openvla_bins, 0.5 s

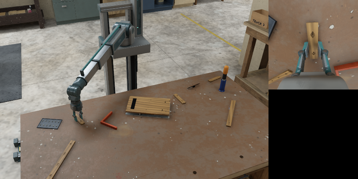R -393 200 1831, 1 83 56, 78 -36 52, 28. Base. Camera 1209, -2 -83 -56

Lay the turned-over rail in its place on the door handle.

128 116 119 128 128 128 49 128 128 128
